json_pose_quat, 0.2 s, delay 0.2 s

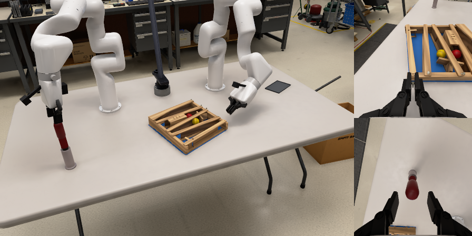R 501 -566 261, 5 -13 -99, -93 -37 0, 58. L 487 212 103, 25 -80 -54, -96 -29 -1, 6. Camera 1566 -413 833, -81 26 -53, 33 94 -4
{"right": {"position": [0.501, -0.566, 0.261], "rotation": [0.042, 0.826, -0.559, 0.058], "gripper": 0.058}, "left": {"position": [0.487, 0.212, 0.103], "rotation": [0.284, 0.704, -0.523, 0.387], "gripper": 0.006}}

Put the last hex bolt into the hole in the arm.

{"left": {"position": [0.495, 0.180, 0.094], "rotation": [0.259, 0.722, -0.535, 0.354], "gripper": 0.000}}
